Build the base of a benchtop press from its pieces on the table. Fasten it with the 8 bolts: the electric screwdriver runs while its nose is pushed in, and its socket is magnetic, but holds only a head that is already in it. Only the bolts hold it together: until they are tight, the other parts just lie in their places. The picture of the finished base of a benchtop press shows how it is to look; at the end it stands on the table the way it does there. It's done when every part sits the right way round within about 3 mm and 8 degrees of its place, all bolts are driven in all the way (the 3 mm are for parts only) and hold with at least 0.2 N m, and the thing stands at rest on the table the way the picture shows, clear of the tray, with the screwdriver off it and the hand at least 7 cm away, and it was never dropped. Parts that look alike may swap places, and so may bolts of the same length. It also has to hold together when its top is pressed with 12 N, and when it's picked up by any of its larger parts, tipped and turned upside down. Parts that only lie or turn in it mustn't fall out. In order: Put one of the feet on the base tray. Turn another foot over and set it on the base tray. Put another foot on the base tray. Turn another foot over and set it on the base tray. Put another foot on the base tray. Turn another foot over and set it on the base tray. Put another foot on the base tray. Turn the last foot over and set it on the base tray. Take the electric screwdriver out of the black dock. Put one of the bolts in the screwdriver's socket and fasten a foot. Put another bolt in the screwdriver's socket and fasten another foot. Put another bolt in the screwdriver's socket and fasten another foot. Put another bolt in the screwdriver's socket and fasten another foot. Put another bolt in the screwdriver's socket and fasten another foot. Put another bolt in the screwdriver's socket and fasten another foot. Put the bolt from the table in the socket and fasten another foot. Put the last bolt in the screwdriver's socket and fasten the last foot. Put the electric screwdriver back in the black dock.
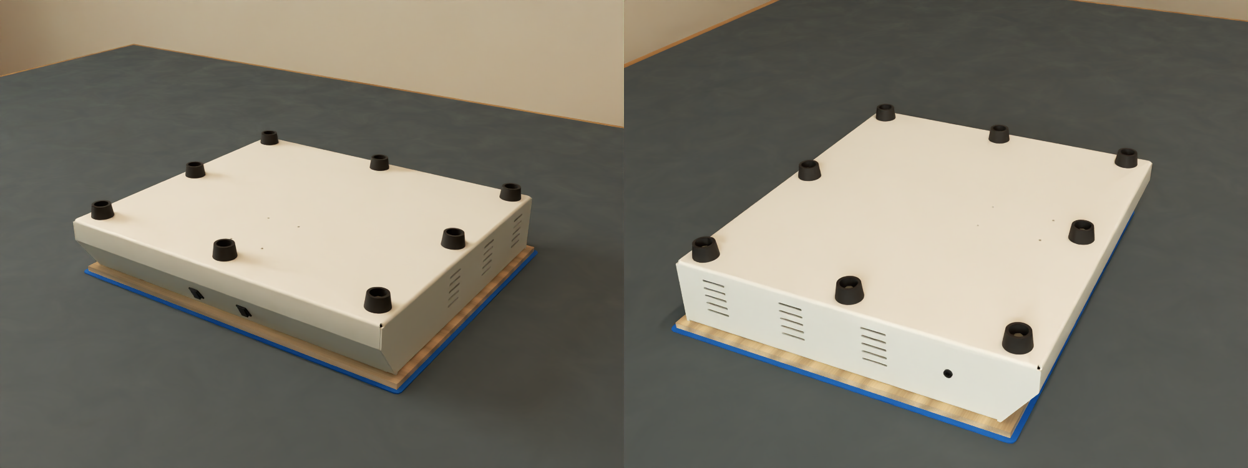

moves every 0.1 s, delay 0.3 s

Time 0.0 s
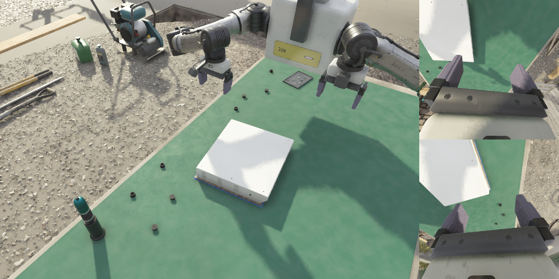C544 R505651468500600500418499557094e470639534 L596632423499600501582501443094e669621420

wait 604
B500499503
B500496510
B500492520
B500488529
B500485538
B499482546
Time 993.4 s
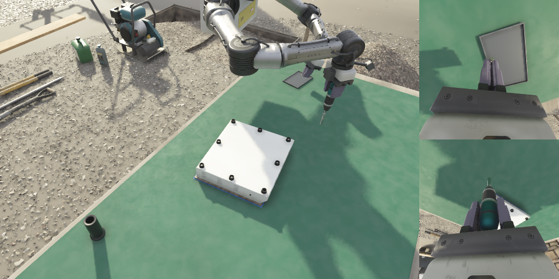C544 R611653464501600500531500405031e529616461 L624707574467593485466504594002e641663662

R512496538500486500500 L506494495494486510500
R512497539501485500500 L505494494493487510500
R513496539501485500500 L506494495493487510500
R513496539500486500500e523496508 L506494495493487510500
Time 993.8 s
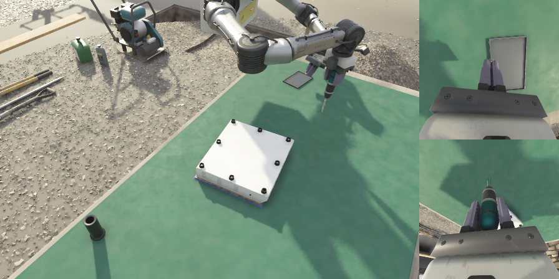C544 R616652481501600500552499414031e535615463 L627704573458585469447505585002e638664667

R512496538500486500500 L507493495492487510500e495507512
R512496538500485500500 L507493495491487509500
R512495539500485500500 L508493495491487508500
R512498539500486500500 L507495495491487508500
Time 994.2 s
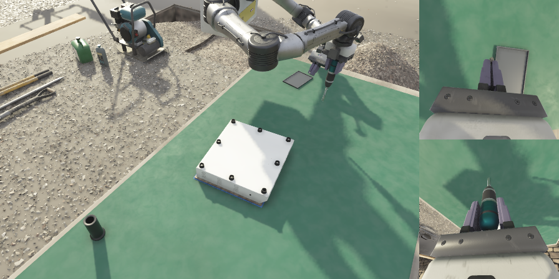C544 R621651499501600500569500428031e545615466 L630702570453574451431504572002e636668672

R511496538500486500500 L507493495491487508500
R511496538500486500500 L507493495490487507500
R512495538501486500500 L508493495489486506500
R513495539501485500500 L508493496490486506500
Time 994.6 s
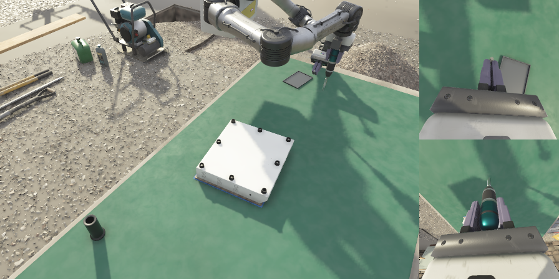C544 R626649516501600501584500445031e555614472 L633698568456560433417503556002e632671677

R513495539500485500500 L508493496490487506500
R512496539500486499500 L508493496490488505500
R511497538500486499500 L507494496490489504500
R511497538500486500500 L505495497492491504500
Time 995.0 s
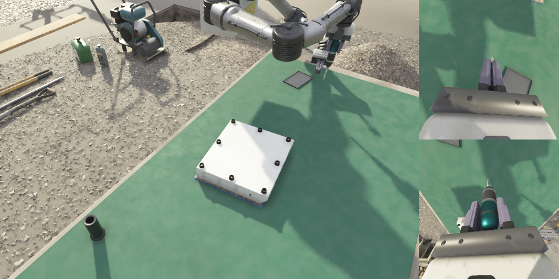C544 R631648533500600501594500465031e567613480 L636695566467545417407502538002e627675682

R511496537500486500500e523494525 L504496498495493503500
R511496534500487500500 L504497499496495501500
R509497528500489500500 L502499499
R507499523500492500500
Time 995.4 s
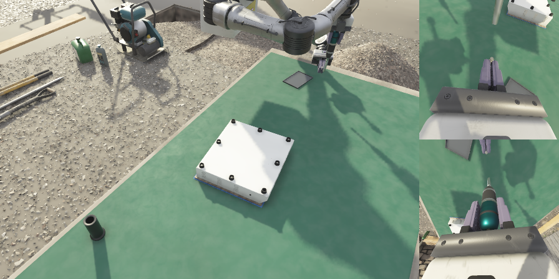C544 R635646550500600501599500486031e578613490 L639693565478531408403500523002e621679684

R505498517500494499500
R504498512500496500500
R502498506500498500500
hold
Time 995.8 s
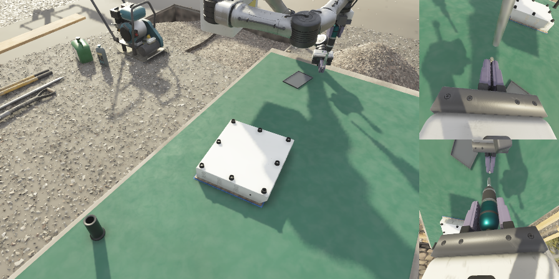C544 R639646562500600501600500501031e585611500 L640692565481529406402500520002e620680684

hold
hold
hold
hold
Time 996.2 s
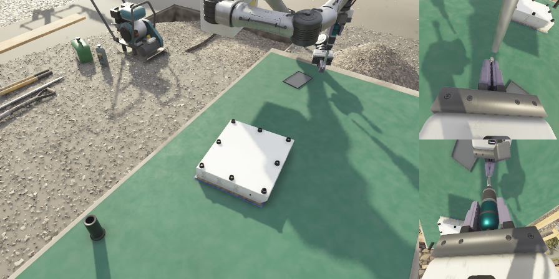C544 R639645564500600501600500504031e587611503 L640692565481529406402500520002e620680684

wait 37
R500501500
R500505500
R500506501
R500505501
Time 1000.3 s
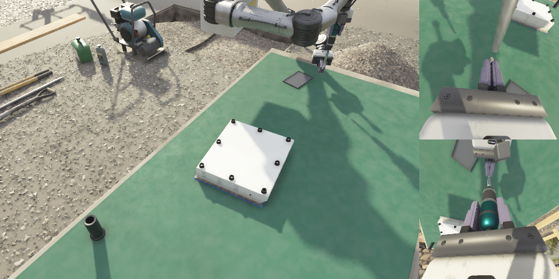C544 R639645564500600501600500504031e587611503 L640692565481529406402500520002e620680684

R500504500
R501504500
R501503500 L500500500500500501500
R500502500
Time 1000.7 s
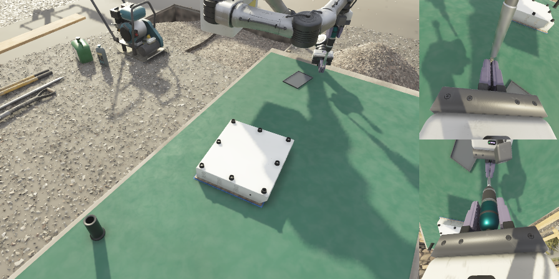C544 R639648564500600501600500504031e587613503 L640692565481529406402500520002e620680684

R500501500
R500501500
R500501500
R500501500
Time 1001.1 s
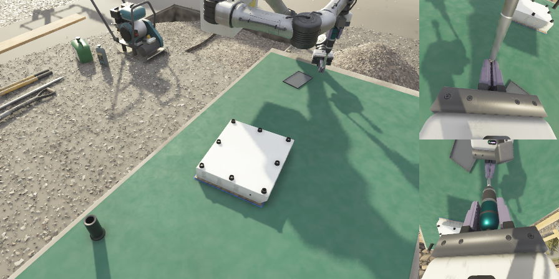C544 R639650564500600501600500504031e587614503 L640692565480529406402499520002e620680684

R500501500500503500500
R500501500500507500500
R500500500500512500500 L501498500
R500500500500517500500
R500500500500519500500
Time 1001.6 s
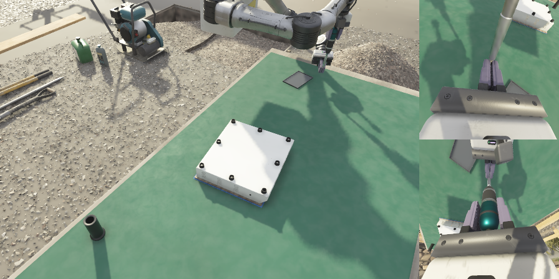C544 R639650564500600501600500502031e587614503 L640692565480529406402499520002e620680684

R500501500500519500500
R501501500500519500500
R501501500500519500500
R500500500500519500500
